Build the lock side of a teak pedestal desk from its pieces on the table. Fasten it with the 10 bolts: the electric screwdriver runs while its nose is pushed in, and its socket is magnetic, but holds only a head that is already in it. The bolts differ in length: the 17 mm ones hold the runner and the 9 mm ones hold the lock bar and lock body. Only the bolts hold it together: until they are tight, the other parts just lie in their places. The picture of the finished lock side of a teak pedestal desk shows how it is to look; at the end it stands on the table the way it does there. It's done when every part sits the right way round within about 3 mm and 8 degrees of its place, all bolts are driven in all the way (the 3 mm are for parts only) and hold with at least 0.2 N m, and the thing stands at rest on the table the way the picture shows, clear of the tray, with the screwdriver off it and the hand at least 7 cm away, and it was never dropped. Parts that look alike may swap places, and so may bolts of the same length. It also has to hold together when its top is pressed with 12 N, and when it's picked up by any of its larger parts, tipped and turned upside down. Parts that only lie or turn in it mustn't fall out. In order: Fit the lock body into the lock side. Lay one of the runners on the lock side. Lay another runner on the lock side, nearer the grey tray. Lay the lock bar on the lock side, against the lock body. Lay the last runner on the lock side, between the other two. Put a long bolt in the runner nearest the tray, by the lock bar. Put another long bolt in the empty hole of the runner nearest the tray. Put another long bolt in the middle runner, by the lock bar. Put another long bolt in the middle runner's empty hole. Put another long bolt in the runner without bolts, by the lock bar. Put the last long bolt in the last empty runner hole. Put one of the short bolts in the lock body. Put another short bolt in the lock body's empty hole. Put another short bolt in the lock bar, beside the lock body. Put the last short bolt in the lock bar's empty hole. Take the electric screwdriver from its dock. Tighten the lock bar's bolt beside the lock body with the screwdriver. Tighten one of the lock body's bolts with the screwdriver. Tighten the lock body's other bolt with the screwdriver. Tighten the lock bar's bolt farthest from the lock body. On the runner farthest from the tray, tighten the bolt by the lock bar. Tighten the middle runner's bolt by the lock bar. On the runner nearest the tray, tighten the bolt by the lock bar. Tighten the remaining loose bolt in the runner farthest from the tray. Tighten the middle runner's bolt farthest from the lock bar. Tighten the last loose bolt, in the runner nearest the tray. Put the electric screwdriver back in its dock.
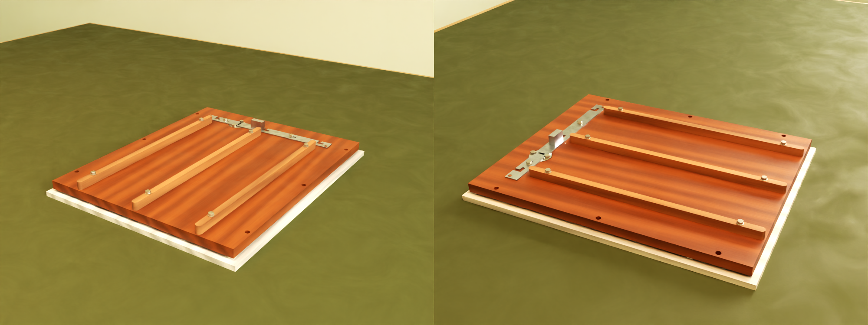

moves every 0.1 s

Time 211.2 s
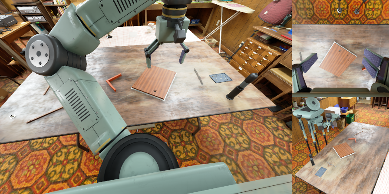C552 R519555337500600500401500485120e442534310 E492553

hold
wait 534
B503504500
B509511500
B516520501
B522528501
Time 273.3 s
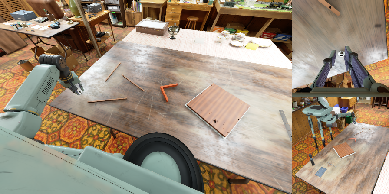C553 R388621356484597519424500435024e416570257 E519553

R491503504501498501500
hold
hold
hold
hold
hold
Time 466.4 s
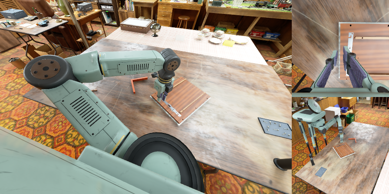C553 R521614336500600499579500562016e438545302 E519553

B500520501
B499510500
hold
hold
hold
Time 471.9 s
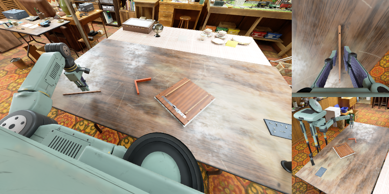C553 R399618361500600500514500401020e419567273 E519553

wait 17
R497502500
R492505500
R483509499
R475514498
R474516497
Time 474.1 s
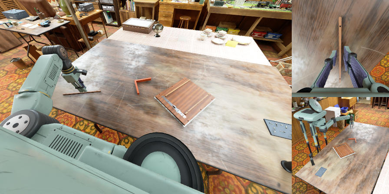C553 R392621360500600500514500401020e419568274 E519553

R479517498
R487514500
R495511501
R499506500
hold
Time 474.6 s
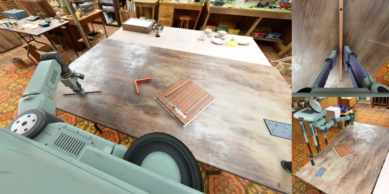C553 R386628360500600500513500401020e419572276 E519553

hold
R500500500
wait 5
R500500500500500500480
hold
hold
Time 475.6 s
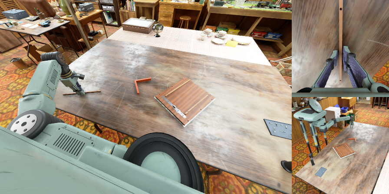C553 R386628360500600500514500401010e419572275 E519553

hold
hold
hold
hold
hold
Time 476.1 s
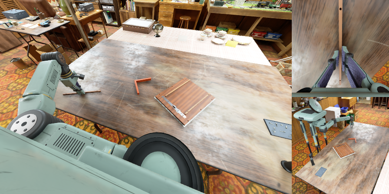C553 R386628360500600500514500401007e419572275 E519553

hold
hold
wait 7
R500497500
R500492500
R501483500
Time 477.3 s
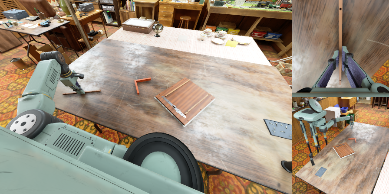C553 R386627360500600501514501401006e419571275 E519553

R502476500
R511477499500499500500
R523483499500498500500
R535491498499497500500
R545497499499496500500e497503489
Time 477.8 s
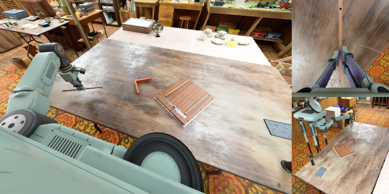C553 R393617360499600501516501401006e419566272 E519553

R551500498500496499500
R553500497500496499500
R552500496500496499500
R552500497499496499500
R552501498499496499500
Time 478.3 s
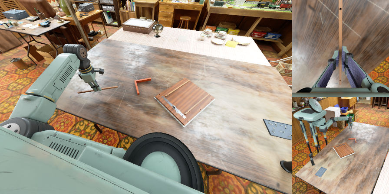C553 R422618358499600501523501403006e418568268 E519553

R551501498500496499500
R552501498500496499500
R550500498500496499500
R551500499500495499500
R551499499500495499500
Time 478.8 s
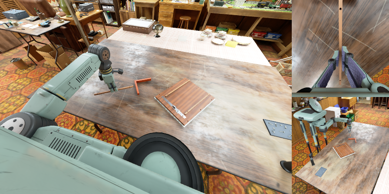C553 R449618357499600501531501405006e419567272 E519553

R551499500500496499500
R551499500500496500500
R552499499500496500500
R551499498500496499500
R550500497500496499500
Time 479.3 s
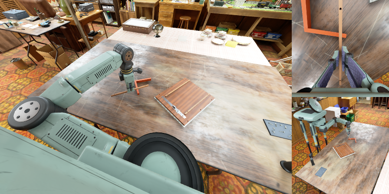C553 R477618357499600501538501408006e423565284 E519553

R549501497500496499500
R551501497500496500500
R550500498500496500500
R551500498500496499500
R551500497500496499500
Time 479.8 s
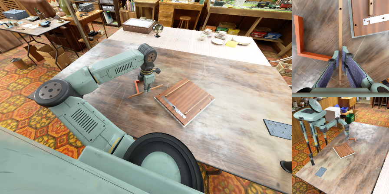C553 R503618356499600501545501411006e432562300 E519553

R551500496500496500500
R550500496500496500500e528499531
R550499497500496499500
R550499498500496499500
R551499498500496499500
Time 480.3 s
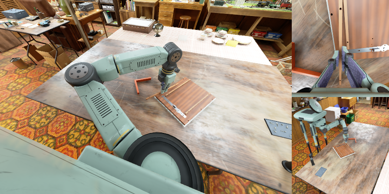C553 R530616355499600500552500415006e448559318 E519553

R550501497500496500500
R552501497500496500500
R551501498501496499500
R549501499501496499500
R546502500500496499500
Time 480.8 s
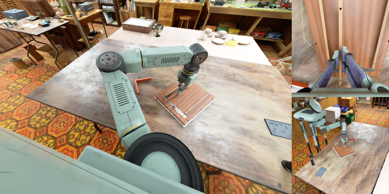C553 R557617354499600500558501419006e469557331 E519553

R539505500500497500500
R528510499501498500500
R515511499
R505509500
R501506500
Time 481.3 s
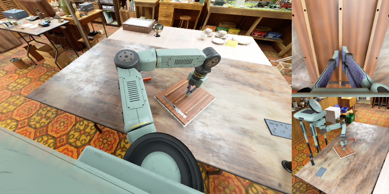C553 R570621354499600501561501421006e481558336 E519553

hold
hold
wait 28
R500501500
R501502499
R501503499
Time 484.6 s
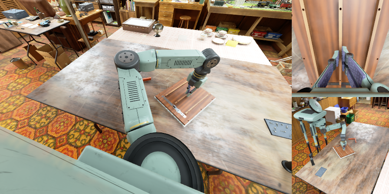C553 R570622354499600501561501421006e481559336 E519553

R500503499
hold
R500499500
hold
hold
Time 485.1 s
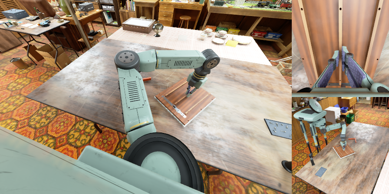C553 R570622353499600501561501421006e481559336 E519553

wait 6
R500501500
hold
R500501500
R499501500499500500500
R500502500
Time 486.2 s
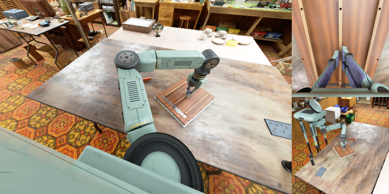C553 R570623353500600500561501421006e481559336 E519553

R500502500
hold
hold
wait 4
Re501492499
hold
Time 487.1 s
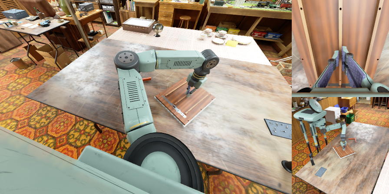C553 R570623354500600500561500421006e481558336 E519553

hold
R500501500500500500514
R500501500500500500509
hold
hold
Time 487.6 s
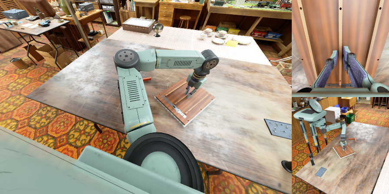C553 R570623354500600500561500421016e481557335 E519553

hold
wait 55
R500489500
R500472500
R500470499
R500484499
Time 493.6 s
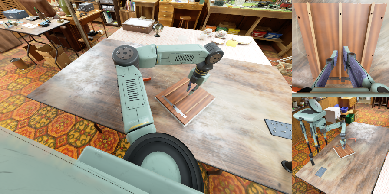C553 R570615353500600501561500421016e481553335 E519553

hold
hold
hold
hold
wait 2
B501496495
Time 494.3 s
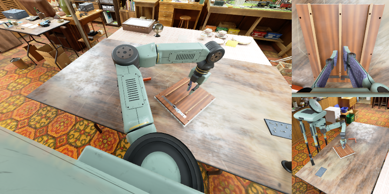C553 R570614353500600500561500421016e481553334 E519553

B502488486
B503479477
R502500500 B504471468
B505466462
B505463458
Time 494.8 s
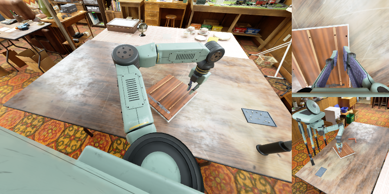C553 R570614353500600500561500421016e477553334 E519553

B505462457
B505463458
B505466462
B504471468
B503478475
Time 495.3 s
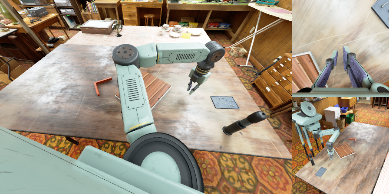C553 R570614353500600500561500421016e478553335 E519553

B502486484
hold
hold
hold
hold
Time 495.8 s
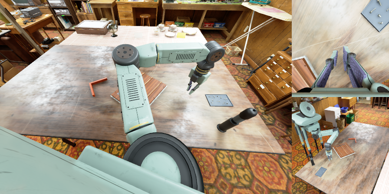C553 R570614353500600500561500421016e481553334 E519553

hold
hold
hold
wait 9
R505499499
R511498498500500500540
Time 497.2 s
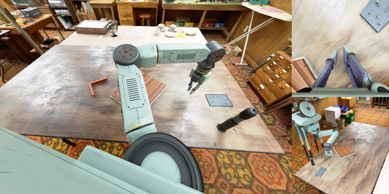C553 R571614353500600500561500421016e482553335 E519553

R522498497500500500540
R532497497500500500540
R540497497500500500540
R545497496500500500540
R547497496500500500540
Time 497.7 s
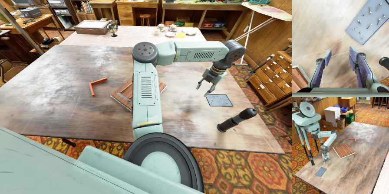C553 R590612352499600500561500421057e499552338 E519553

R547496496500500500540
R547496496501500499540
R547496496501500499535
R546496496
R543497495
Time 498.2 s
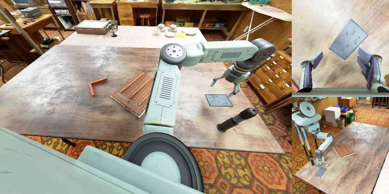C553 R615610350499600500561500421101e524552336 E519553

R533498496
R522499498
R511500499
hold
hold
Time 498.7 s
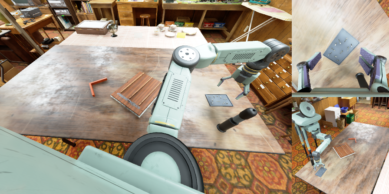C553 R624610349500600500561500421105e535553333 E519553

hold
hold
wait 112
R501500500500501500460
R503503500500504500460
R506508500500509500460
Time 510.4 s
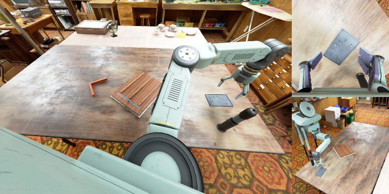C553 R624610349500600500559500419096e535553333 E519553

R510516499500516500460
R514522498500522500460
R516524499500524500460
R516523499500523500460
R512517500500518500460
